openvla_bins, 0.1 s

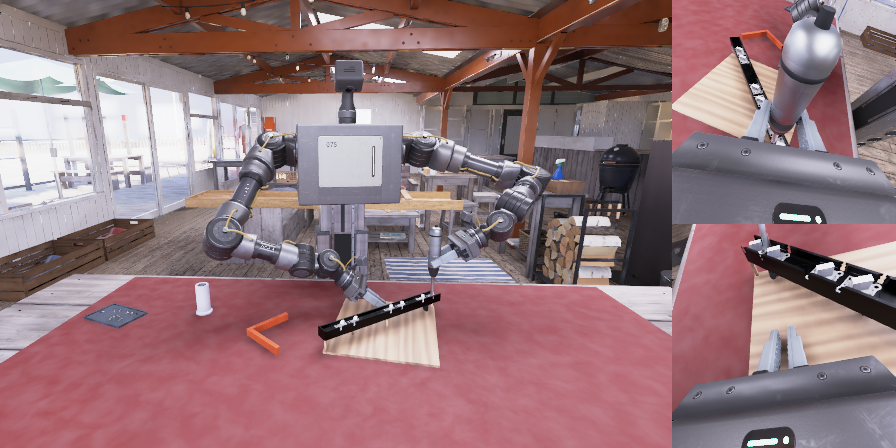R 138 244 1123, 81 59 2, -14 24 -96, 11. L 283 106 1068, -87 48 9, -3 -24 97, 35. Base. Camera 527, 0 -97 -24

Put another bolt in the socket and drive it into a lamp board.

128 128 128 128 128 128 25 127 126 127 128 128 128 1 128 128 128
